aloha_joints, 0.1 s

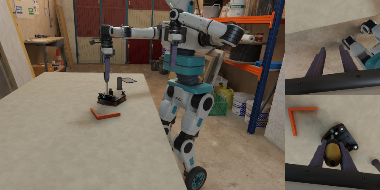R joints 89 10 -85 55 86 -94 -120, 589 -85 185, 1 -1 -100, -28 -96 0, 34. L joints 97 53 -73 128 -73 105 45, 330 200 279, 0 0 -100, -54 -84 0, 40. Torso joints 361. Base. Camera 1126 1052 491, -55 -77 -32, -82 57 4
[1.685, 0.925, -1.273, 2.231, -1.272, 1.829, 0.782, 0.31, 1.561, 0.181, -1.480, 0.953, 1.501, -1.634, -2.092, 0.27, 0.361, 0.000, 0.000, 0.000]

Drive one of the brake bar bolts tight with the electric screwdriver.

[1.684, 0.924, -1.274, 2.229, -1.272, 1.829, 0.781, 0.31, 1.551, 0.184, -1.482, 0.960, 1.498, -1.622, -2.089, 0.19, 0.361, 0.000, 0.000, 0.000]
